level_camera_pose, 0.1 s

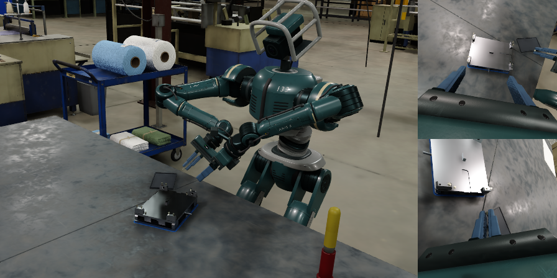R -63 702 1605, -69 67 -27, -72 -66 22, 6. L 14 609 1349, -61 74 27, 40 0 92, 90. Base. Camera 816, 1 34 94, 100 -3 0
R484676651431567473428434522006 L504652587439574527540500592090 B500500500

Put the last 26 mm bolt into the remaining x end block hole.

R487674645426560469433441546000
